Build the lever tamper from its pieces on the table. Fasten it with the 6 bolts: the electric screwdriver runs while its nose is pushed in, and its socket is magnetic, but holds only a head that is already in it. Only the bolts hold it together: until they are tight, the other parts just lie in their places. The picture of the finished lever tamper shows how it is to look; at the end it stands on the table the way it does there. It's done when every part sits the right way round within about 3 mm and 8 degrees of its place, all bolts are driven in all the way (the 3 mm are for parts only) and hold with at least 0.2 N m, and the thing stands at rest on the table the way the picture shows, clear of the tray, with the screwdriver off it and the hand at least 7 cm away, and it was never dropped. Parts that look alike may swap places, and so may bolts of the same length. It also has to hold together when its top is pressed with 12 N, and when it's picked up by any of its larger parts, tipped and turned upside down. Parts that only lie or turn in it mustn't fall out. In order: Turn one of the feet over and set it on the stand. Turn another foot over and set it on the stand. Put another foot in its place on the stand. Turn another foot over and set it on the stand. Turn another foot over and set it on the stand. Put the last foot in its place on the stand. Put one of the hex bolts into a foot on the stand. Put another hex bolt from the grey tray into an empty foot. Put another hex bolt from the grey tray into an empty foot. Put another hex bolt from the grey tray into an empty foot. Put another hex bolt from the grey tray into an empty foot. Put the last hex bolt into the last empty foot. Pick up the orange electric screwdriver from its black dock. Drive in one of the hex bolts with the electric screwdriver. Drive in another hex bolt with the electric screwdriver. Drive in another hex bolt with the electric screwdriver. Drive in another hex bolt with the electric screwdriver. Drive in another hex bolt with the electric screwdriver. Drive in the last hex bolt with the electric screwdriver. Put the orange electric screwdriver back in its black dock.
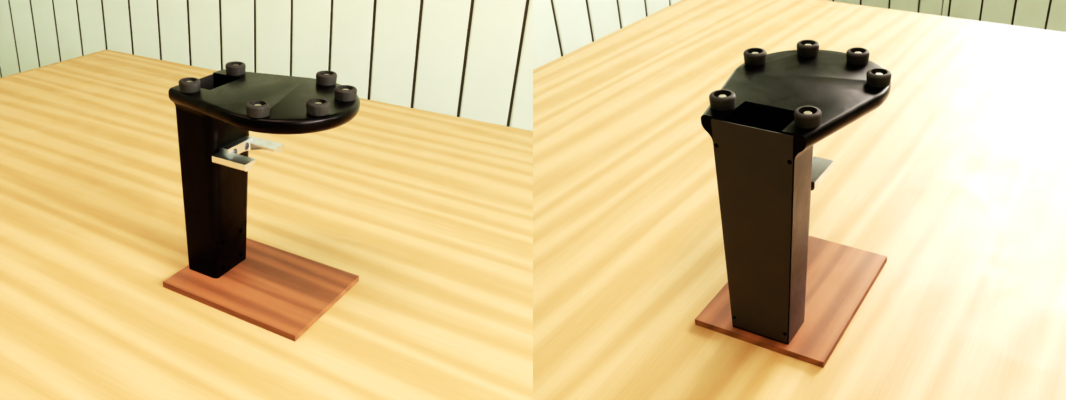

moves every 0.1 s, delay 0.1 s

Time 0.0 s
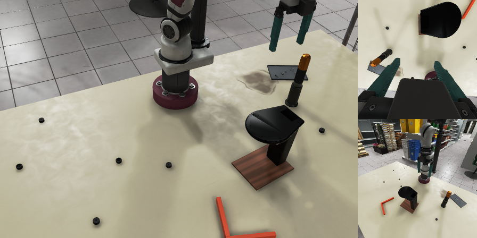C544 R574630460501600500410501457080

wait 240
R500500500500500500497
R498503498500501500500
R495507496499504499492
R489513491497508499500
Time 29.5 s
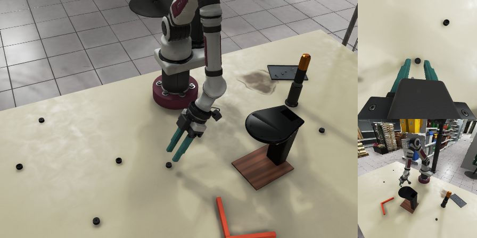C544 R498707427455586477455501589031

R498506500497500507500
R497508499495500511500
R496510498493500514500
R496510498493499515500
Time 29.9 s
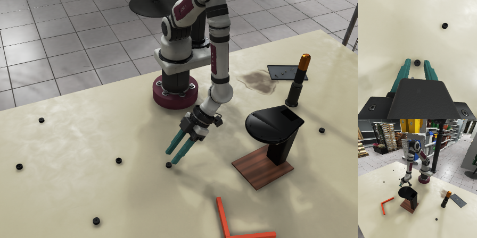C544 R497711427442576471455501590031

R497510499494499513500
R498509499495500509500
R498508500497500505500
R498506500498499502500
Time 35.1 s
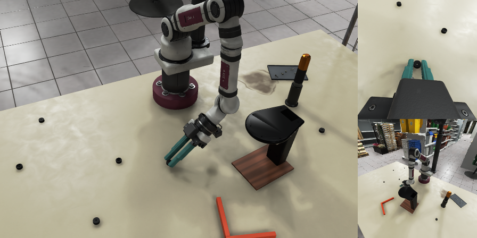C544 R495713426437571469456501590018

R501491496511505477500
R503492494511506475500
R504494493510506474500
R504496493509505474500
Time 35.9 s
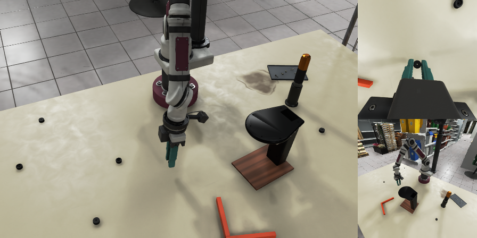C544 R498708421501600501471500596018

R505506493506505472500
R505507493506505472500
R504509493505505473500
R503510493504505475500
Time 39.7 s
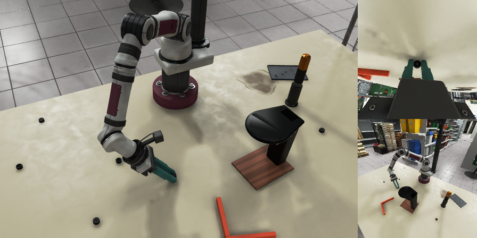C544 R500717415563577511483500598018

hold
R500500500500500501500
R500500500499500505500
R501500500498500510500
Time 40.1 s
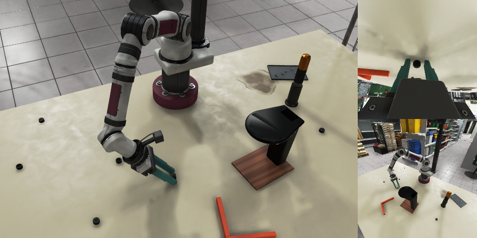C544 R500717415562578511483500598032

R501499500498500514500
R501499500498500516500
R501500500497499517500
R501501500497499517500
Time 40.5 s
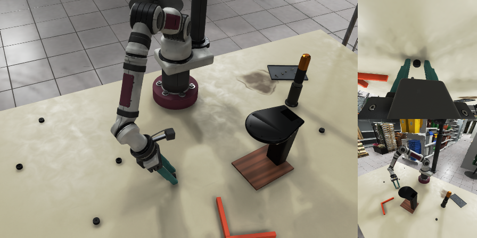C544 R501717415544590508483500598032

R501501500497500517500
R501501500497500517500
R501501501498500517500
R501500501498500518500
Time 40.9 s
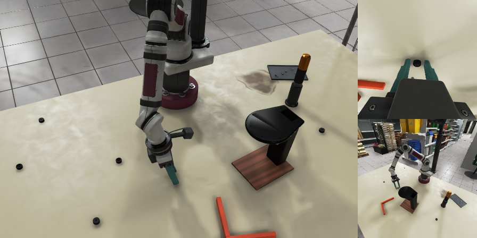C544 R501718415520598503482501598032

R500500500497500518500
R501500500497500517500
R501500500497500517500
R501500500497500517500
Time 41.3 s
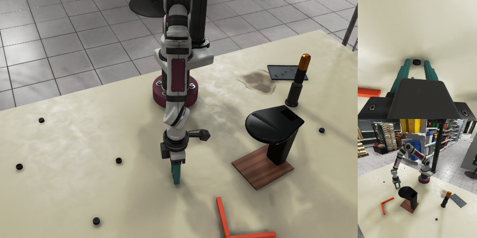C544 R502718416494600498482501598032

R501500500497500517500
R500500500498501515500
R500500500498501512500
R500500500498500508500
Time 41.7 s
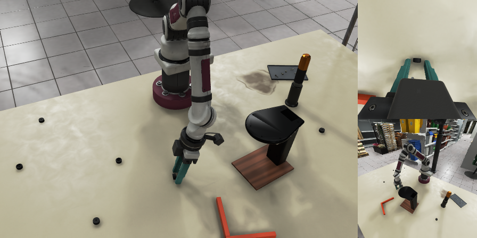C544 R502718416473596495482500598032

R500500500499500504500
hold
hold
hold
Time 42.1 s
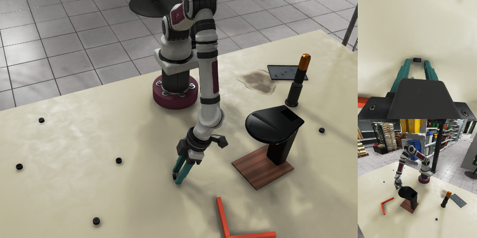C544 R502718416466594493482501598032

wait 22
R499500500500500500482
hold
hold
hold
hold
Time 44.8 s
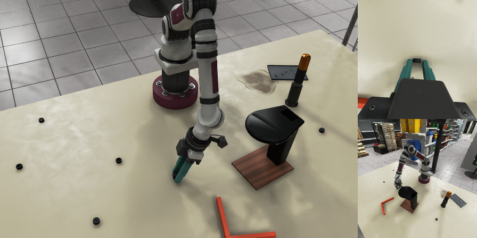C544 R502718416466594493482501598018

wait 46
R500498500
R500492500
R503487499501500497500
R508483498502501492500
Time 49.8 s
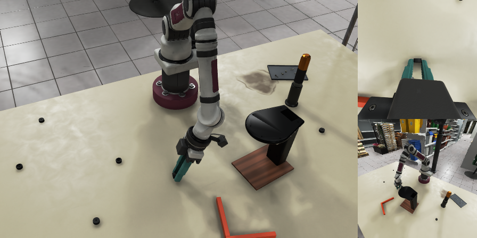C544 R502716416467594493482501598018

R515479497502501487500
R522473496503501482500
R527467495504502477500
R531462494504502474500
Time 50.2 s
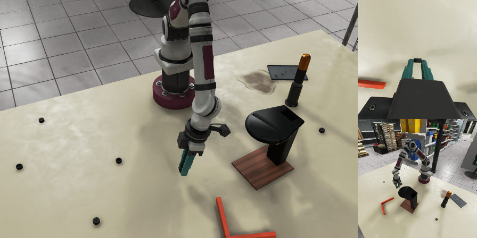C544 R509705414487599497484501599018

R533459495504502474500
R534458495504502473500
R534457495504502472500
R534457495503501472500
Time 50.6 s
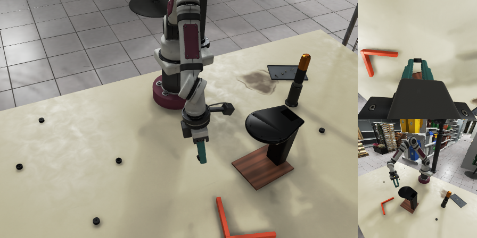C544 R524687412525597503487500599018

R535457496503501472500
R536460497503502471500
R536465498503502470500
R535471499503502470500
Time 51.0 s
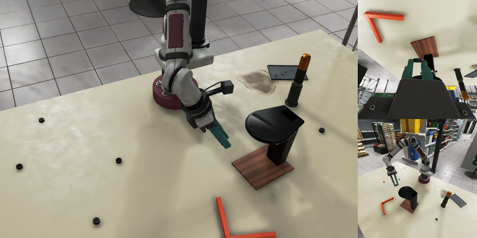C544 R539670411561579506489501599018

R532479499503502472500
R527488499502502476500
R521494499502502482500
R514498499501501488500
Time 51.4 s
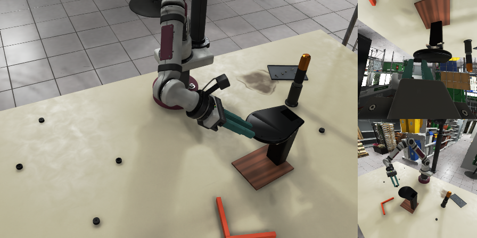C544 R551662411586551507492501600018

R508499500501501492500
hold
R501500500500500499500
R500501500
